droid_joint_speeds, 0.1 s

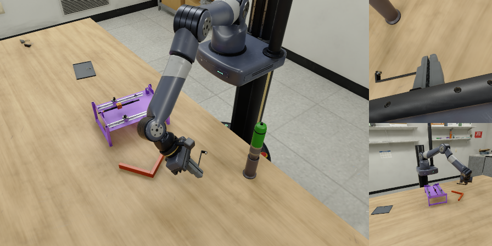R joints -26 83 42 41 73 -126, 518 373 70, -44 48 -76, 74 67 0, 2. Torso joints 590. Base. Camera 928 829 842, -45 -59 -67, -80 60 1

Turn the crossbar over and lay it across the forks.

[-0.01, 0.02, -0.03, 0.00, 0.01, 0.02, 1.00, 0.000, 0.000, -0.246, 0.00]
